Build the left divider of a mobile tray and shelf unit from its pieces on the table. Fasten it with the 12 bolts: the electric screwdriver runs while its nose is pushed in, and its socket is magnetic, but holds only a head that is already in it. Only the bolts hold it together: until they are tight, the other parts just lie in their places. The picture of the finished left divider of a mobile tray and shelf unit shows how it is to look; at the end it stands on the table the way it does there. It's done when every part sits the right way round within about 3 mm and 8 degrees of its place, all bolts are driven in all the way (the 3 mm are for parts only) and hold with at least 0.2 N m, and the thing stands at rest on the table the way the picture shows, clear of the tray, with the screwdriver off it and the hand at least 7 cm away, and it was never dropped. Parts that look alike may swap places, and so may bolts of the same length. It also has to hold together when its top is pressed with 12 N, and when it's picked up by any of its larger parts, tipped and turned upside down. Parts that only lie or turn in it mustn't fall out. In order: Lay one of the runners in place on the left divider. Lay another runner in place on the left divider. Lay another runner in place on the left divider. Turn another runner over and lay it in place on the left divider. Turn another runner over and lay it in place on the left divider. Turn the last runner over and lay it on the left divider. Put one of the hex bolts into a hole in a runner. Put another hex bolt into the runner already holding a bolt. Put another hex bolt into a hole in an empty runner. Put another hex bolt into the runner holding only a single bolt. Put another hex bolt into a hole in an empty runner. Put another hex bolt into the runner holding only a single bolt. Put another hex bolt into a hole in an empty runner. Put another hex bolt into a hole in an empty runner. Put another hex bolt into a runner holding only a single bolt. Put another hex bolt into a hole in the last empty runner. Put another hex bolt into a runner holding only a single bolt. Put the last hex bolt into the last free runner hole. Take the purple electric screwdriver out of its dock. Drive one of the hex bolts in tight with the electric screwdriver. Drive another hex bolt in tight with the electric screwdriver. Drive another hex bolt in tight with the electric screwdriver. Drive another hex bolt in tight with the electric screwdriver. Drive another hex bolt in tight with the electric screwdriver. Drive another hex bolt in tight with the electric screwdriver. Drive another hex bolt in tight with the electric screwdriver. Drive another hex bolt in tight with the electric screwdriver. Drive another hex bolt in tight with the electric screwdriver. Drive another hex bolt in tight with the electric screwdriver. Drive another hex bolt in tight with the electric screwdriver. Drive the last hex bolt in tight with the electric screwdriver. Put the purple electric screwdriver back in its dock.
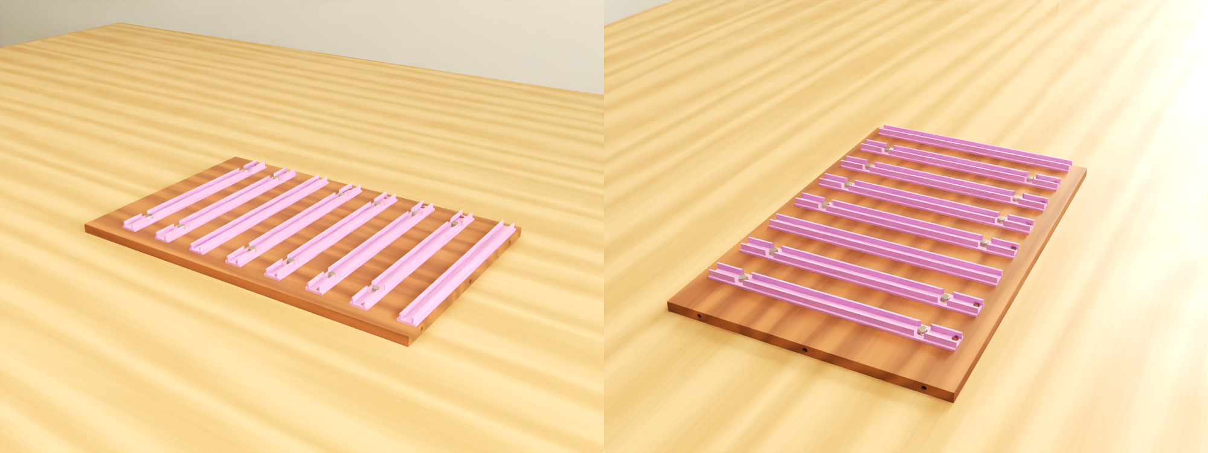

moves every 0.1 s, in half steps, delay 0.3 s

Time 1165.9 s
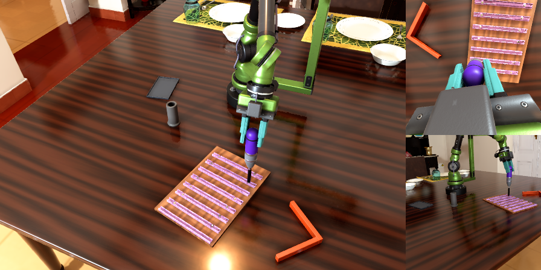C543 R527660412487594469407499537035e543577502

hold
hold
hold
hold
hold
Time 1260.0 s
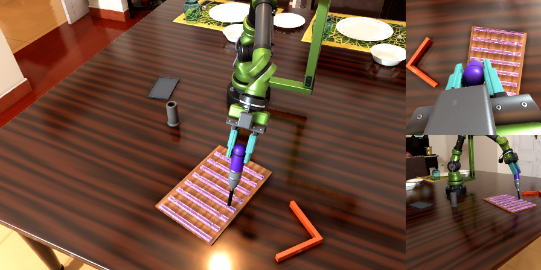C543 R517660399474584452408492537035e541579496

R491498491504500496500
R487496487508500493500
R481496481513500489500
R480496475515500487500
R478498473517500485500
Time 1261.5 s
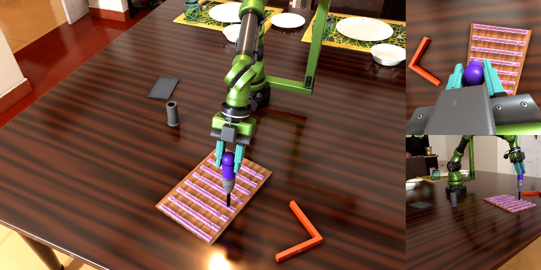C543 R511660391487594468407500537035e534586483

hold
hold
hold
hold
hold
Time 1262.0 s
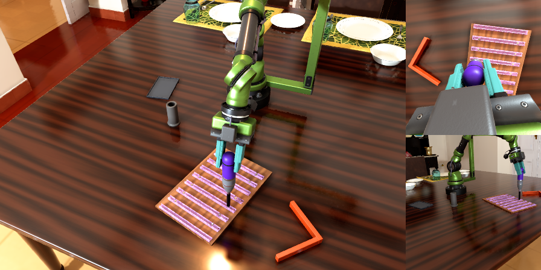C543 R511660391487594468407499537035e534586483

hold
hold
hold
hold
hold
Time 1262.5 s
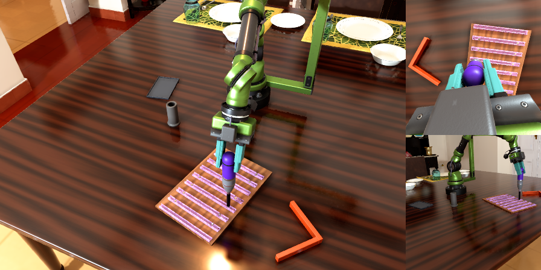C543 R511660391487594468407500537035e534586483

R498500500
hold
R500502498
hold
R502502500
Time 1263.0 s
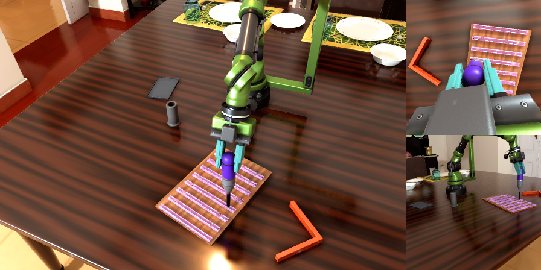C543 R511660391487594468407500537035e534586483

hold
R500506500
R500510500
R500510500
R500510500
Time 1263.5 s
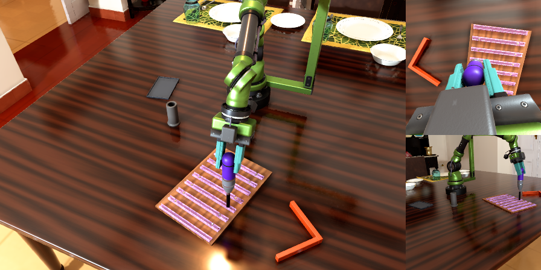C543 R511660391487594468407499537035e534586483

R500510500
R500512500
hold
R500512500
hold
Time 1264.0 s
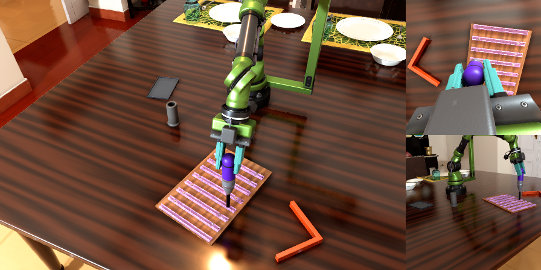C543 R511661391487594468407499537035e534586483

R500510500
hold
hold
hold
hold
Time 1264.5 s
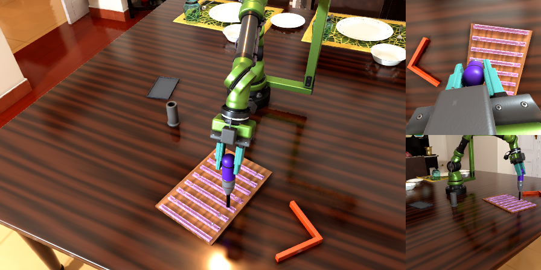C543 R511661391487594468407499537035e534586483

R500510500
hold
hold
hold
hold
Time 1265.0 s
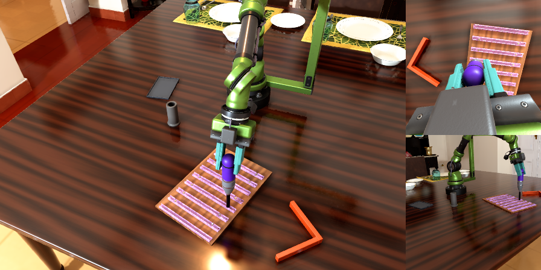C543 R511661391487594468407499537035e534586483

hold
R502510500
hold
hold
R500510500
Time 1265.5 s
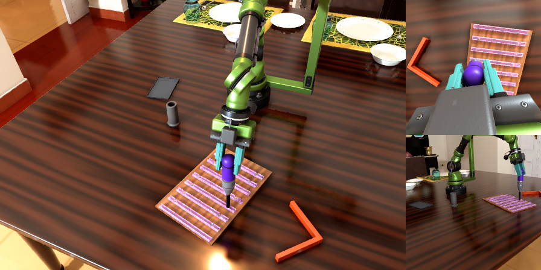C543 R511661391487594468407499537035e534586483

hold
hold
R500510500
hold
hold
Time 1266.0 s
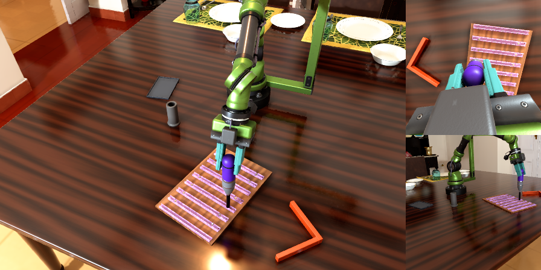C543 R511661391487594468407499537035e534586483

R500512500
hold
hold
hold
hold
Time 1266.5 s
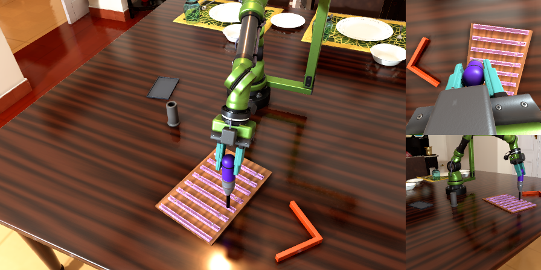C543 R511662391487594468407499537035e534586483

hold
hold
R500510500
hold
hold
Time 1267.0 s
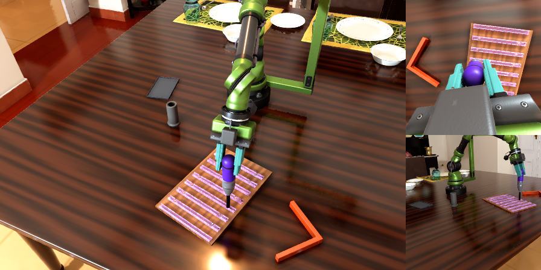C543 R511662391487594468407499537035e534586483

hold
hold
hold
hold
hold
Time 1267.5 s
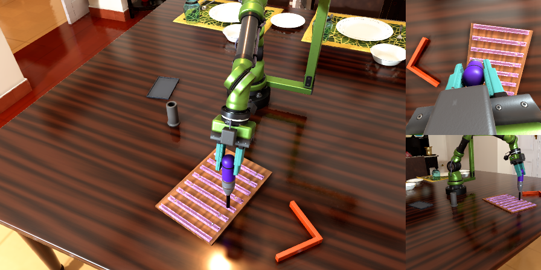C543 R510662391487594468407499537035e534586483

hold
hold
hold
hold
hold
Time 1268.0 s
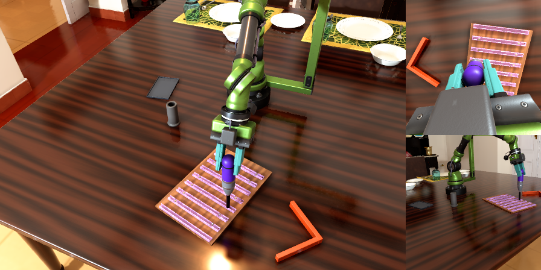C543 R510662391487594468407499537035e534586483

hold
hold
hold
hold
hold
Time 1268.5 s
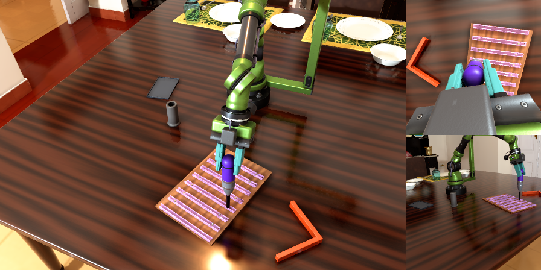C543 R510662391487594468407499537035e534586483

hold
hold
hold
hold
hold
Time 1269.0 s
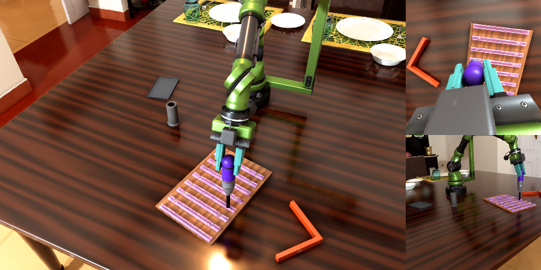C543 R510662391487594468407499537035e534586483

hold
hold
hold
hold
hold
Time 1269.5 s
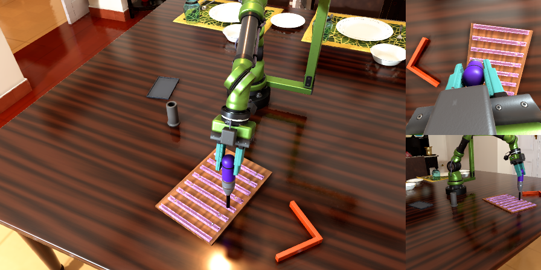C543 R510662391487594468407499537035e534586483

hold
hold
hold
hold
hold
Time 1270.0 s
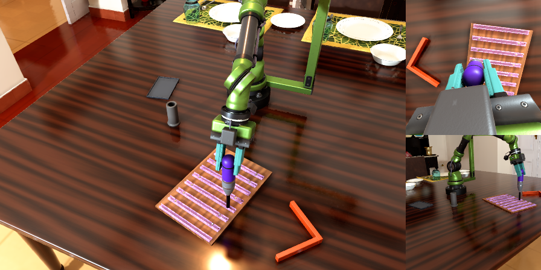C543 R510662391487594468407499537035e534586483

hold
hold
hold
hold
hold
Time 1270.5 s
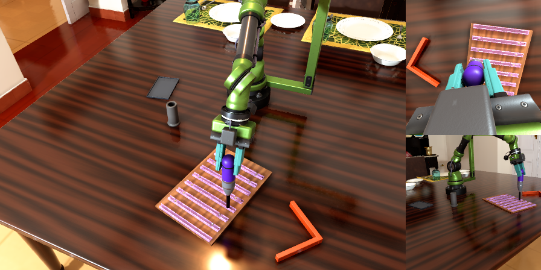C543 R510662391487594468407499537035e534586483

hold
hold
hold
hold
hold
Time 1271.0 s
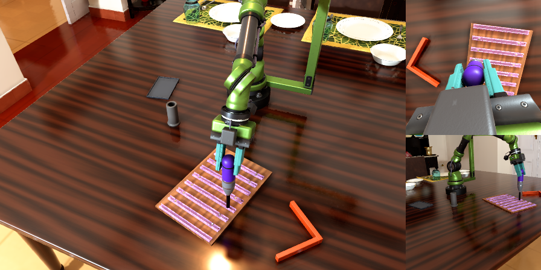C543 R510662391487594468407499537035e534586483

hold
hold
hold
hold
hold
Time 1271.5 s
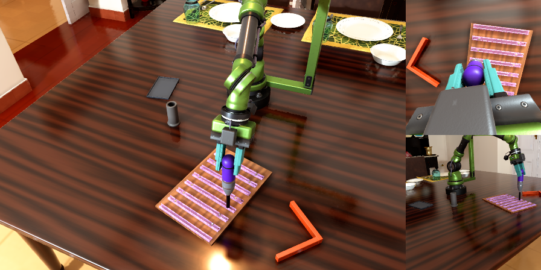C543 R510662391487594468407499537035e534586483

hold
hold
hold
hold
hold
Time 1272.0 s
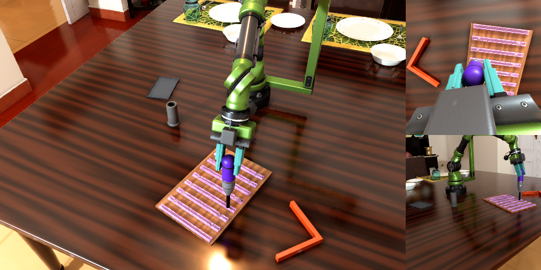C543 R510662391487594468407499537035e534586483

hold
hold
hold
hold
hold
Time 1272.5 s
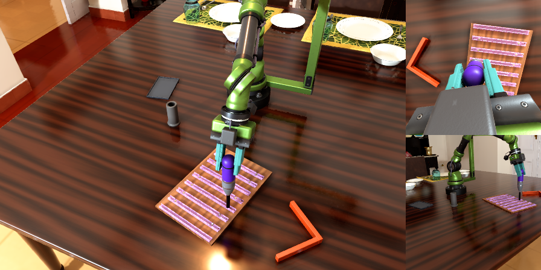C543 R510662391487594468407499537035e534586483

hold
hold
hold
hold
hold
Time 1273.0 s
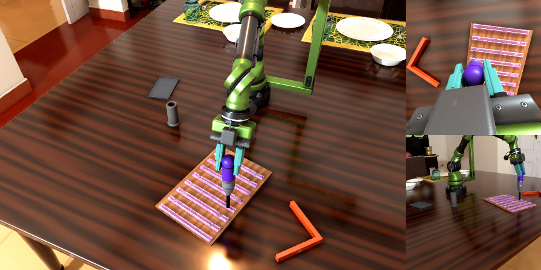C543 R510662391487594468407499537035e534586483

R500502500
R498494500
R492496500500500494500
R484500499501500488500
R474502498501500482500
